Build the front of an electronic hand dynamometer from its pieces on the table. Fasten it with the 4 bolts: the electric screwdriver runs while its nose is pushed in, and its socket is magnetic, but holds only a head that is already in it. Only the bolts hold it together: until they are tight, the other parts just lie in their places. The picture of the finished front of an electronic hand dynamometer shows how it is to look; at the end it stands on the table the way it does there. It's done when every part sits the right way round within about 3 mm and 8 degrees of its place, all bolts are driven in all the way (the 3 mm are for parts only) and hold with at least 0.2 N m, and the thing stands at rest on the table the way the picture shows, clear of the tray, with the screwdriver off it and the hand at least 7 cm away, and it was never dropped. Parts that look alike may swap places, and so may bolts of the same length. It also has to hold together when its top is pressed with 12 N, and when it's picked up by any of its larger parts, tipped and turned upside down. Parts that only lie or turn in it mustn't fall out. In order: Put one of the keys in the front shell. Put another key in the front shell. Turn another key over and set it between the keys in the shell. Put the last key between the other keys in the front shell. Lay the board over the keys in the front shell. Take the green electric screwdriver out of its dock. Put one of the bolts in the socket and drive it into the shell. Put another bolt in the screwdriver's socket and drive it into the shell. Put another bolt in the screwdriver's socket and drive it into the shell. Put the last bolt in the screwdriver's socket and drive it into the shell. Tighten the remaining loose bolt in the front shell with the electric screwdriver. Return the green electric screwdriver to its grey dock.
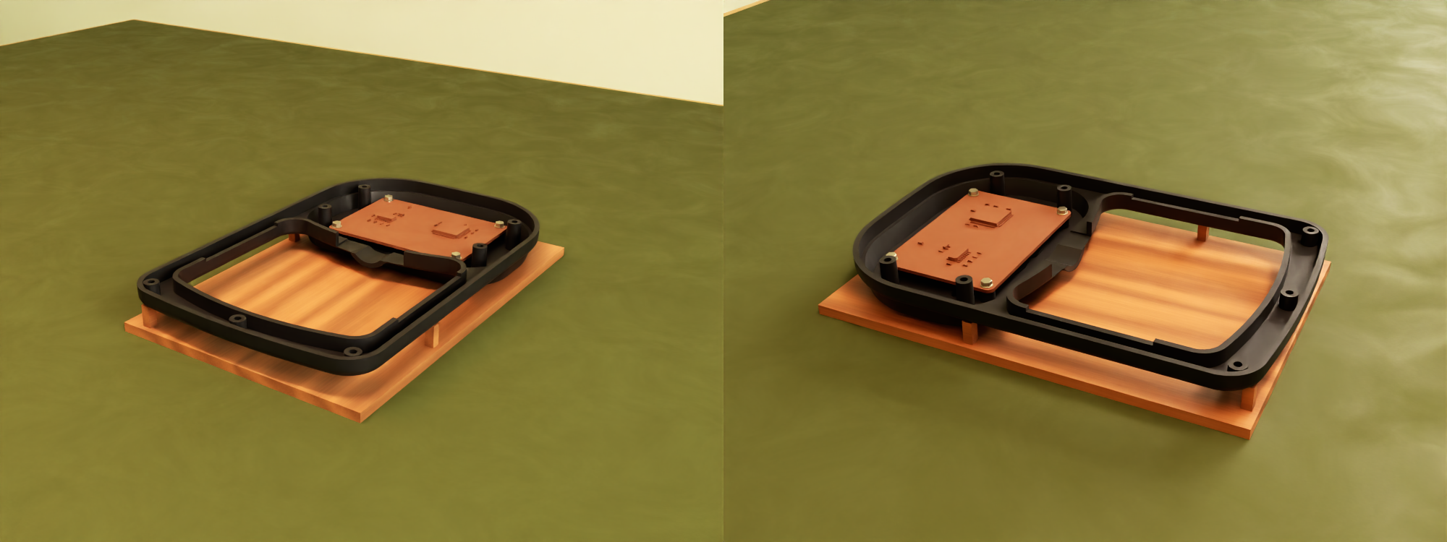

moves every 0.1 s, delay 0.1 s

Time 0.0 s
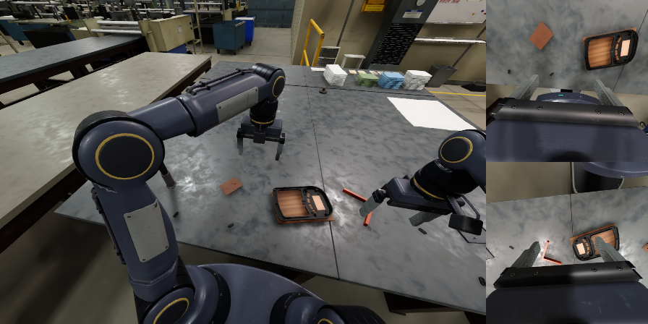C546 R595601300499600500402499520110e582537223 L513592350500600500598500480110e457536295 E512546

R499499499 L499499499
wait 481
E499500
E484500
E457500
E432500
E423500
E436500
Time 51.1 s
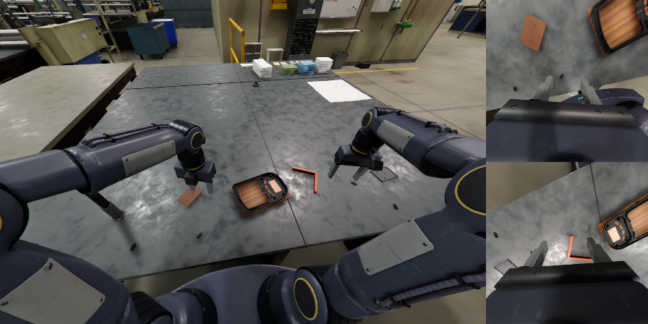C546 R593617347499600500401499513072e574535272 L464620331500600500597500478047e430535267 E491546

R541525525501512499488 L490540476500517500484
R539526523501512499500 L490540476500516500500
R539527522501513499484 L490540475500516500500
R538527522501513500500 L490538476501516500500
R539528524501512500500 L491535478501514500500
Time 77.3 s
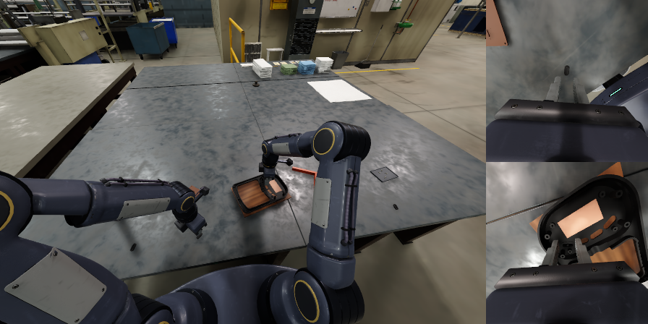C546 R530667379499600500497500400032e555558323 L456654312500600500579500439024e427536269 E491546

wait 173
R500497499
R500488499
R502476498
R513468496
R526466493
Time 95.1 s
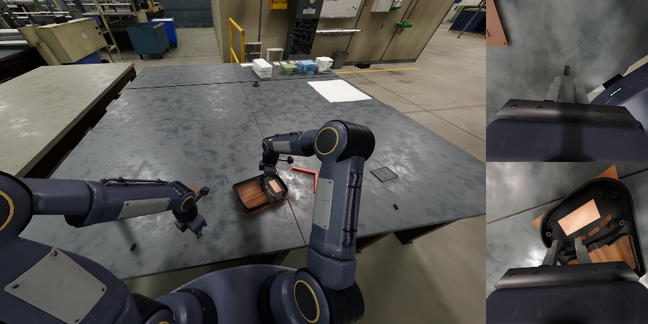C546 R530662378500600500497500400032e556555321 L456654312500600500579500439024e427536269 E491546

R538473490500501500500
R544480488
R549485487500501500500
R548489487500502500506
R548492487
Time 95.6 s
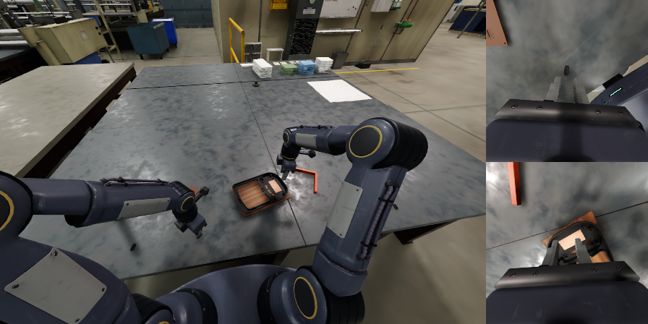C546 R550648374499600501496501400032e567548309 L456654312500600500579500439024e427536269 E491546

R548494488
R550495488500501499500
R550495489
R549496489500501500500
R549497488500502500500
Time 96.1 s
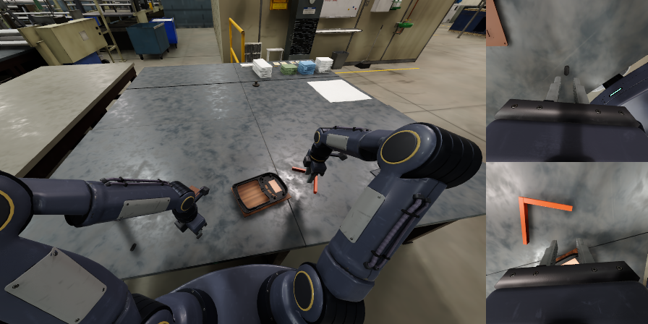C546 R577645367500600501493501400038e576545300 L456654312500600500579500439024e427536270 E491546

R549498488
R549499487500501500500
R551501487
R551502487500501499500
R550503487500502499500
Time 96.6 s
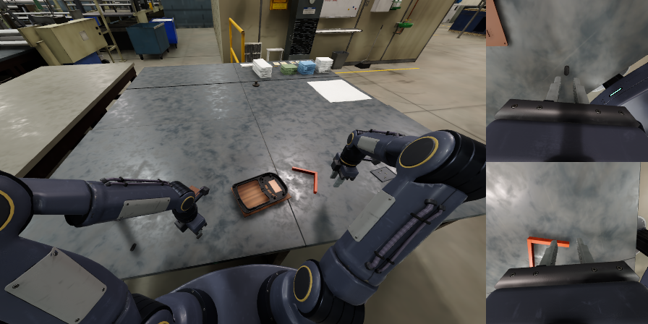C546 R604645361499600500491500400038e583547297 L456654312500600500579500439024e427536270 E491546

R549504487
R551505487500501500500e514513507
R551505488500501500500
R549504489
R550505486500502499500
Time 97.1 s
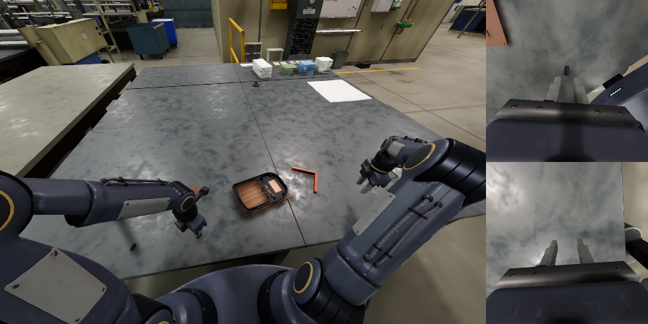C546 R632648355500600500489500401038e591553299 L456654312500600500579500439024e427536270 E491546

R549507486
R547509487
R547513487500501500500
R545516487
R542521487501501499500
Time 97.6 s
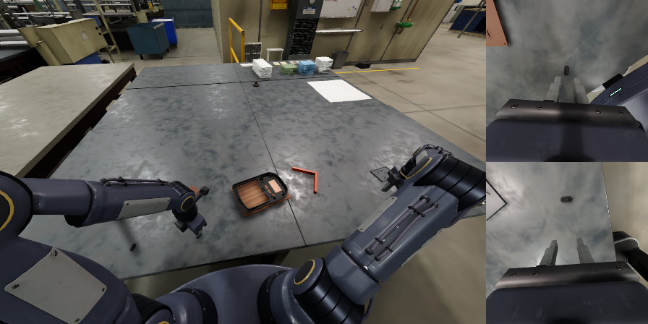C546 R659653348500600500487500401038e603566302 L456654312500600500579500439024e427536270 E491546

R534525489501501499500
R521526493
R508522497
R502512499
hold
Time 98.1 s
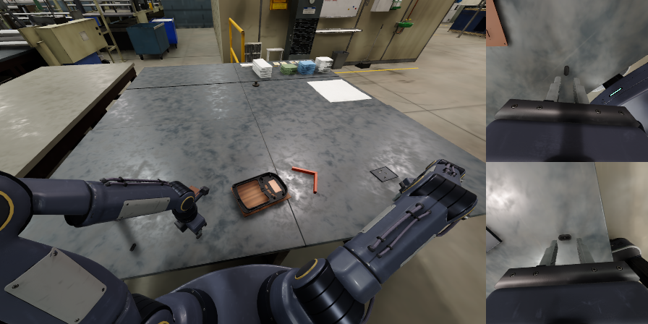C546 R674666344500600500486500401038e612582303 L456654312500600500579500439024e426536269 E491546

hold
R499499499
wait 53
R499500500500501500500
R500502502
R500502502500502500500
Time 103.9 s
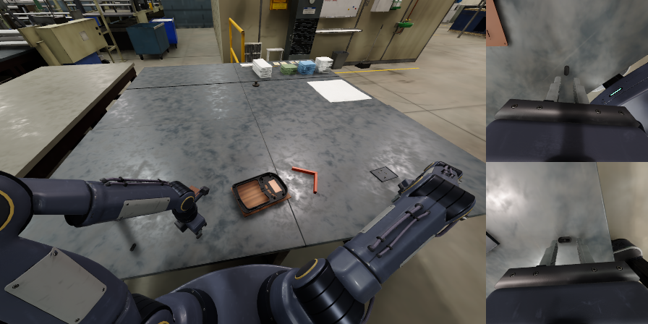C546 R674667344500600500485500401038e613582303 L456654312500600500579500439024e426536270 E491546

R500502502
R500502501
R499502500
R499502499
hold
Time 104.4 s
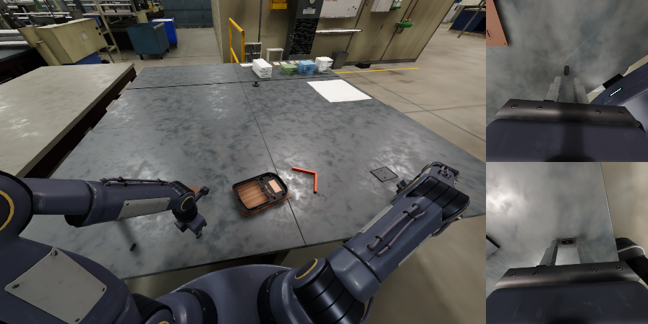C546 R675669345500600500483500401038e613584304 L456654312500600500579500439024e426536270 E491546

R499501499
R499501499
R499501499
R499502499
R499499499
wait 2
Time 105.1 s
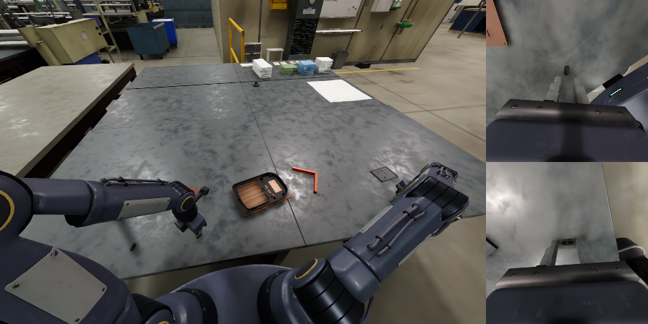C546 R674670345500600500484500401038e613585304 L456654312500600500579500439024e426536270 E491546

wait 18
R500498499
R500496499
hold
R499497499
R499498499500500500486
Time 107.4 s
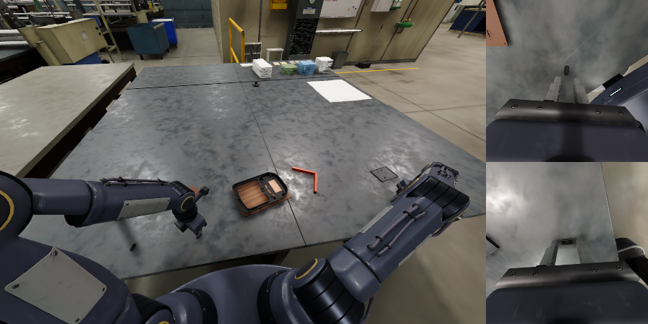C546 R675669345500600500484500401038e613584304 L456654312500600500579500439024e426536270 E491546

hold
hold
hold
hold
hold
hold
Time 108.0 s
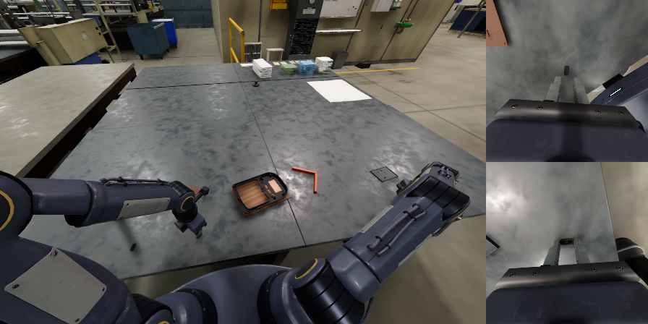C546 R675669345500600500484500401028e613584304 L456654312500600500579500439024e426536270 E491546

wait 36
R499496499
R499487498500502500500
R495476498500506500500
R481469500500512500500
R467469502500518500500
R458474503500521500500
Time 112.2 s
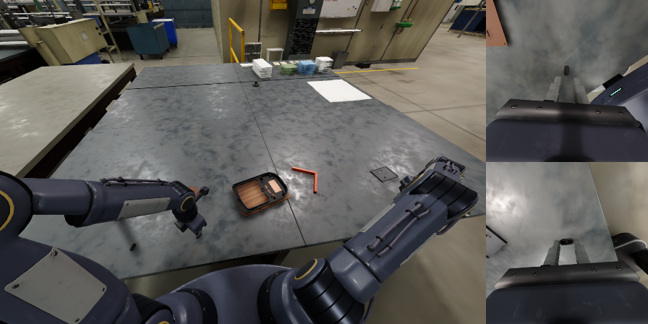C546 R671661345500600500474500403028e610577303 L456654312500600500579500439024e426536270 E491546

R453479503500522500500
R452483504500522500500
R452486505500522500500
R452489504499521500500
R449490504499522501500
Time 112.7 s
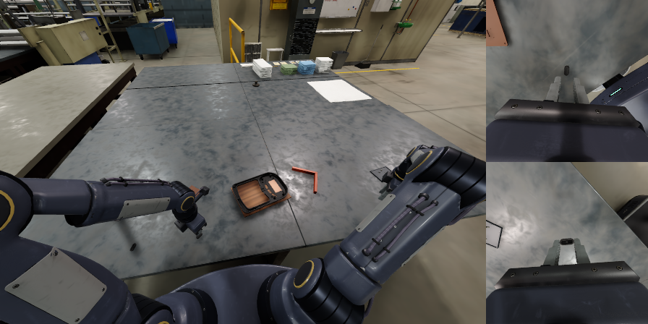C546 R647650348501600501438501422028e595557300 L456654312500600500579500439024e427536270 E491546

R448490505500522501500
R450492505500522500500
R451494504500522500500
R450495503500522500500
R451495503500522500500
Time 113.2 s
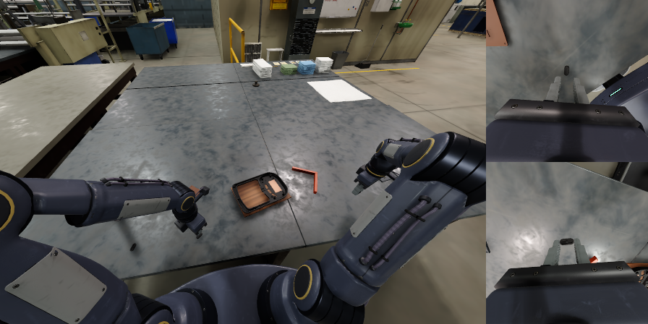C546 R620646351500600500412501453028e583546295 L456654312500600500579500439024e427536270 E491546

R452495504500522501500
R450496505500522501500
R448498505499522500500
R448500505500522500500
R448501505500522500500
